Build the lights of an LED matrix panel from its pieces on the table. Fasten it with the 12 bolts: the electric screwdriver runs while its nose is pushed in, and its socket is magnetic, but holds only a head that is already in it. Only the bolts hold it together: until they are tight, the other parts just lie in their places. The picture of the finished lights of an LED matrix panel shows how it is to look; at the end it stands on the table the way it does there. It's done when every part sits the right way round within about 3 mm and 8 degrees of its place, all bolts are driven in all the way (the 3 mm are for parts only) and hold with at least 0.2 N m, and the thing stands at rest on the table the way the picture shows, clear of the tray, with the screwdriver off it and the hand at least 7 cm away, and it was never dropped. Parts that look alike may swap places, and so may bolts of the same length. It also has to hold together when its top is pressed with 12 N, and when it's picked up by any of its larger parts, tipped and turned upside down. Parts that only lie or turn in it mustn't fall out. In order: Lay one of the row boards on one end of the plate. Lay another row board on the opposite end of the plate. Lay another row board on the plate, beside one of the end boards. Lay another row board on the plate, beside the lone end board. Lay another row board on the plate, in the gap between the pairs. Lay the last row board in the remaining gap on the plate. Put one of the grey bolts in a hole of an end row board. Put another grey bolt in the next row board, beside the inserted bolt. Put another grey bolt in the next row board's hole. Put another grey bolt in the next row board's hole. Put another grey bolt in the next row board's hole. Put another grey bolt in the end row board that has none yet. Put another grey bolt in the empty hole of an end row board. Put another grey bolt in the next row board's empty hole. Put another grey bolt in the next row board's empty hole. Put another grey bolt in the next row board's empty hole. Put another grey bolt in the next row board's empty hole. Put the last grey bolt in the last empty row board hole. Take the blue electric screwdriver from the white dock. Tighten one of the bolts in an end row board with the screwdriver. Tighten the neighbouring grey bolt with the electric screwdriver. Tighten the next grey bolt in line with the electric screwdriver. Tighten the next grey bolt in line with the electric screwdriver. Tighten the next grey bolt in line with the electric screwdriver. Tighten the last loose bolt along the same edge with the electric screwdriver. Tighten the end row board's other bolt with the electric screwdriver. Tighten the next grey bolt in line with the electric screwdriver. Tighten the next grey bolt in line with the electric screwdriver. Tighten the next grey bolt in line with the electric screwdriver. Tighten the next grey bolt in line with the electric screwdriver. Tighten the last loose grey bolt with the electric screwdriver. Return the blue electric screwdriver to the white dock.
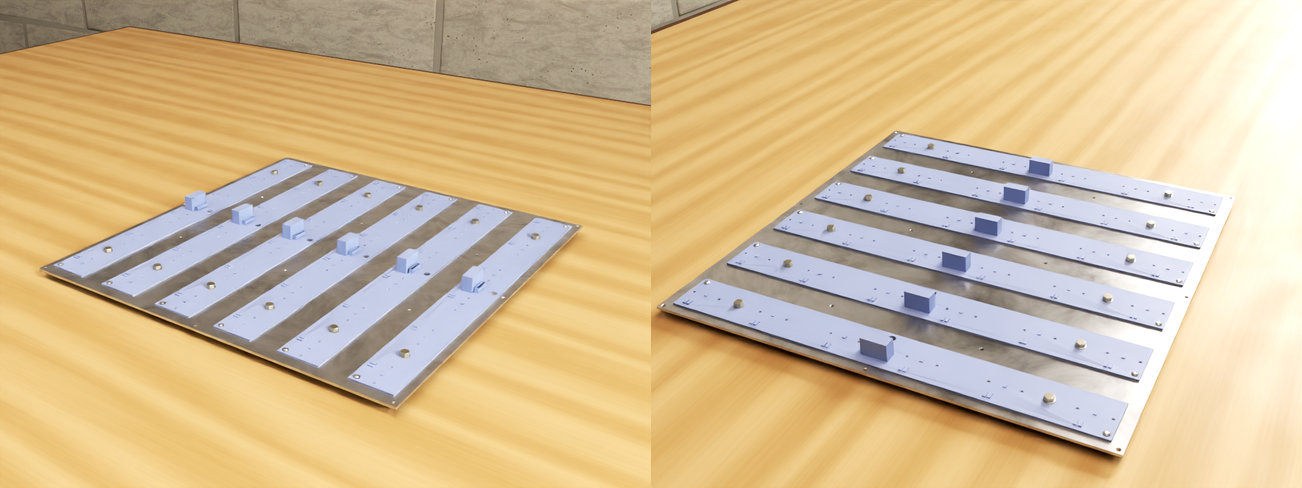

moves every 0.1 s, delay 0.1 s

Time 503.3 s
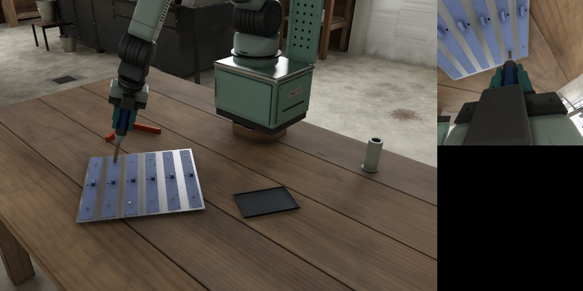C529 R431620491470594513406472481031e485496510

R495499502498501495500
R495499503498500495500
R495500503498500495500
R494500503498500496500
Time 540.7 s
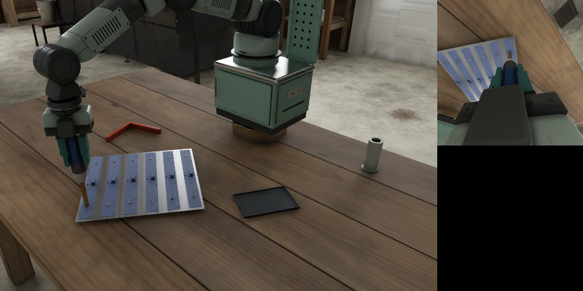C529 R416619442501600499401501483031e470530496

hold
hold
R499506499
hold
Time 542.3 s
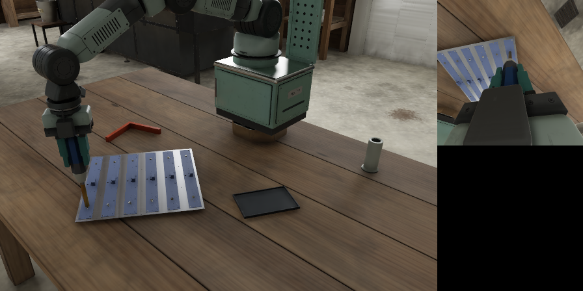C529 R416619442501600499401501483031e470531495

hold
hold
hold
hold
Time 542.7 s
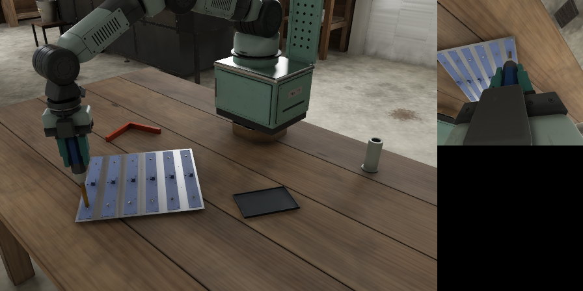C529 R416619442501600499401501483031e470531495

hold
hold
hold
R500505499
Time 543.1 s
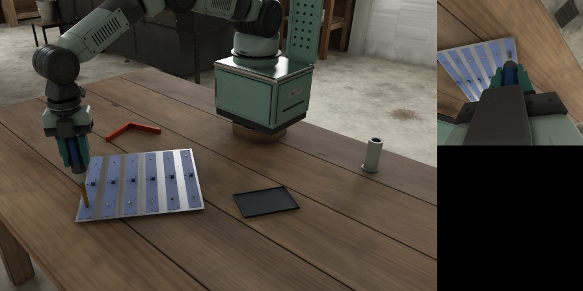C529 R416619442501600499401501483031e470531495

R500503499
R500501499
R500500499
R500499499
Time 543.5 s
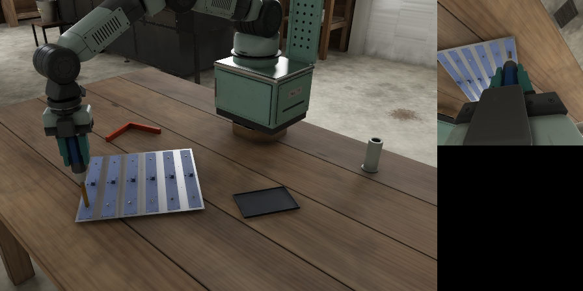C529 R416618442501600499401501483031e470530496

R500499499
R500500500
hold
hold
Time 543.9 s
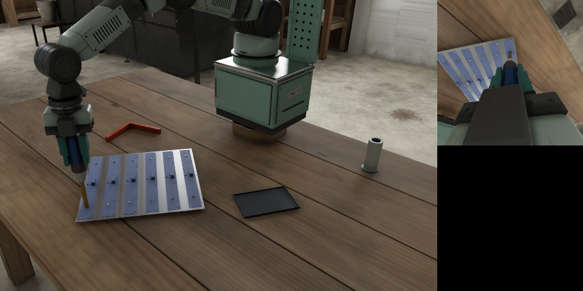C529 R416618442500600498401500483031e470529496

hold
hold
hold
hold
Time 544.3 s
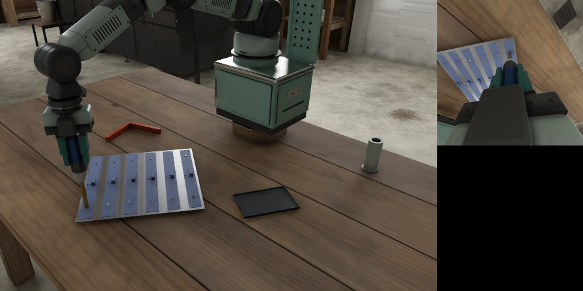C529 R416618442500600498401500483031e470529496

hold
hold
hold
hold
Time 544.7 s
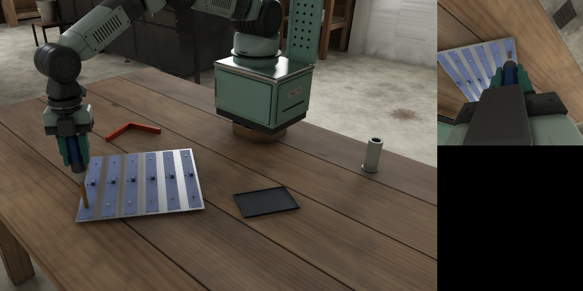C529 R416618442500600498401500483031e470529496

hold
hold
hold
R500500500
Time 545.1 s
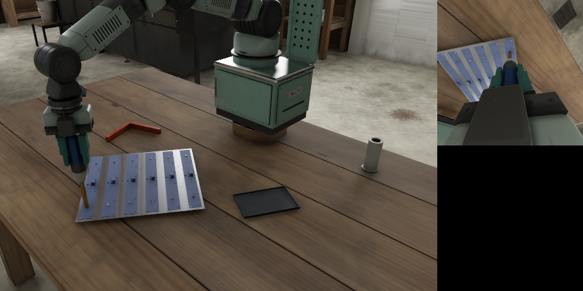C529 R416618442500600498401500483031e470529496

hold
hold
hold
hold
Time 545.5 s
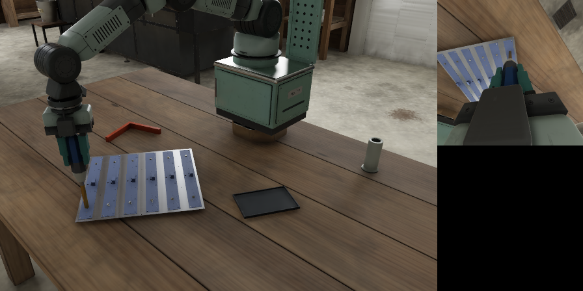C529 R416618441500600498401500483031e470529496

hold
hold
hold
hold
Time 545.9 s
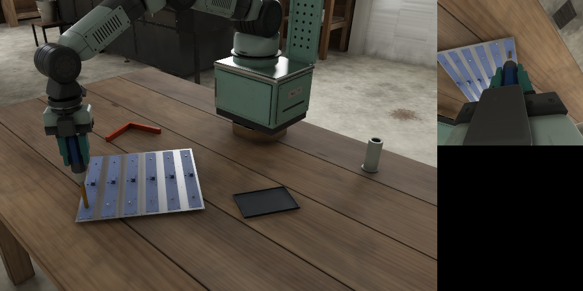C529 R416618441500600498401500483031e470529496

hold
hold
hold
hold
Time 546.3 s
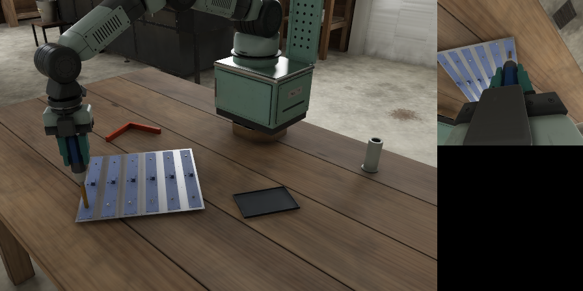C529 R416618442500600498401500483031e470529496

hold
hold
hold
hold
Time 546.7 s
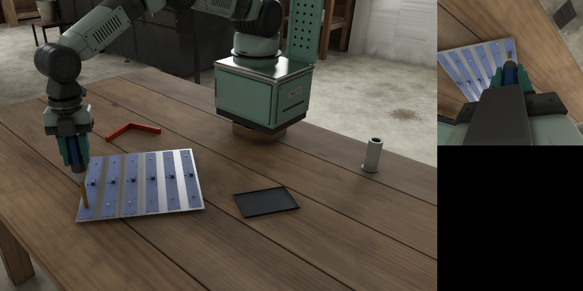C529 R416618442500600498401500483031e470529496

hold
hold
R501500499501500502500
R503500498502500503500
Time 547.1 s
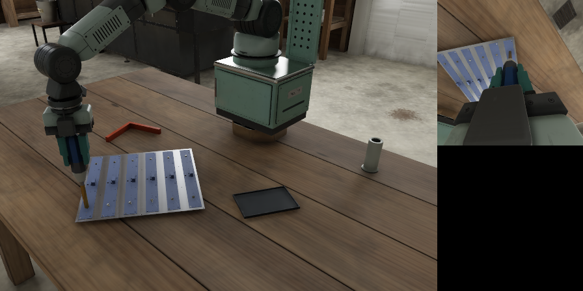C529 R416618441500600498401500483031e470529496

R504500498502500504500
R503501499501500504500
R501501500501500502500
R499502500500500500500
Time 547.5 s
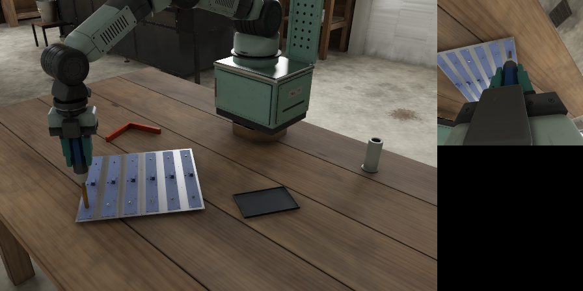C529 R418618441495600500402495483031e473528494

R498503501500500499500
R498504501499500499500
R498504501499500499500
R498504501499500499500
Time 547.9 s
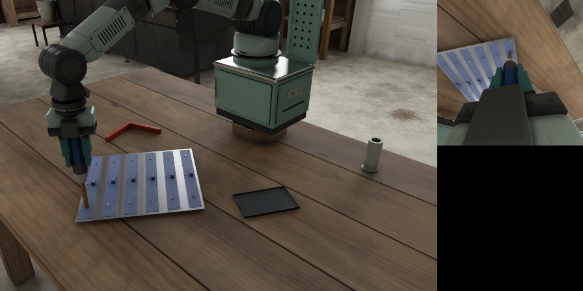C529 R417619441497600499401497483031e472528494

R498504501500500499500
R498503501500500499500
hold
R499504501500500500500
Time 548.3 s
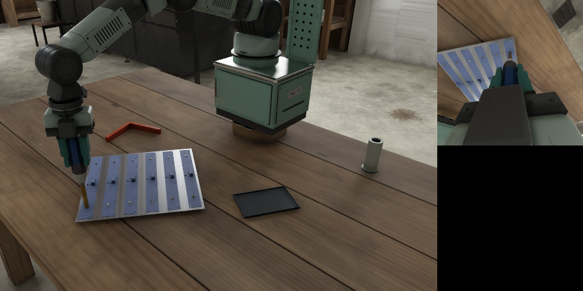C529 R417619441500600499401500483031e471530495

R499504501500500500500
R500504501
hold
R500504500
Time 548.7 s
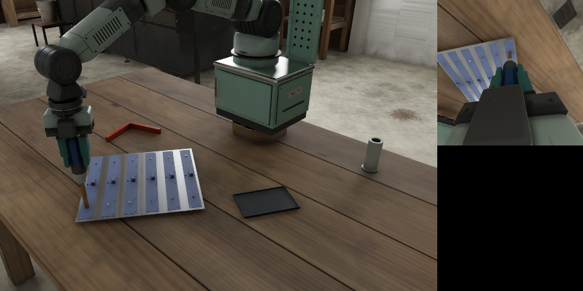C529 R416619441500600498401500483031e470530496

hold
hold
hold
hold
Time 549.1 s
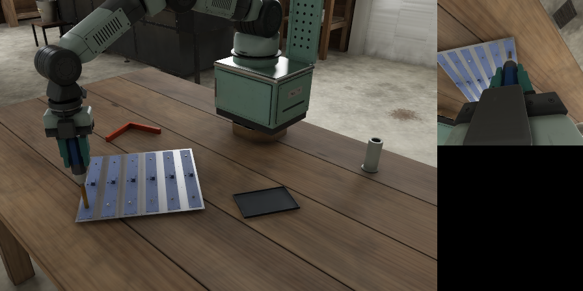C529 R416619441500600498401500483031e470530495

hold
hold
R500504501
hold
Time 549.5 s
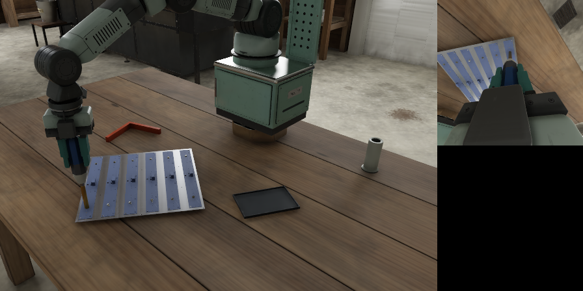C529 R416619441500600498401500483031e470530495

hold
hold
R500504500
hold
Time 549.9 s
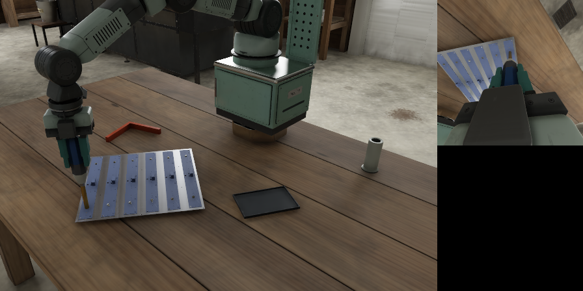C529 R416619441500600498401500483031e470530495

R500504501
hold
hold
hold
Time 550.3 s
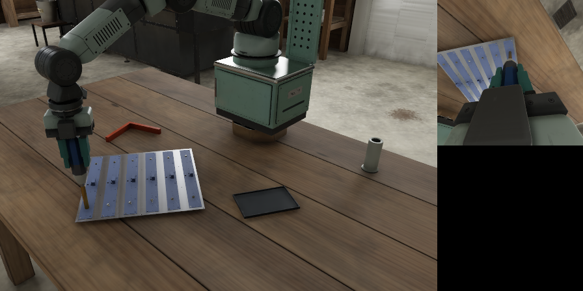C529 R416620441500600498401500483031e470530496

hold
hold
hold
hold
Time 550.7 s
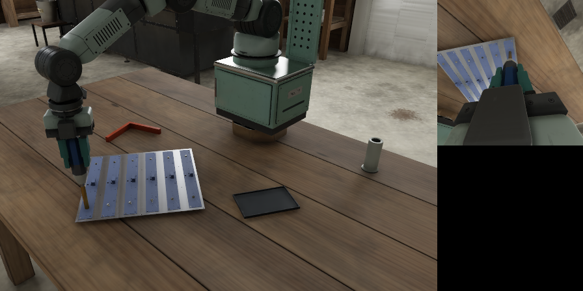C529 R416620441500600498402500482031e470530495

hold
hold
hold
hold
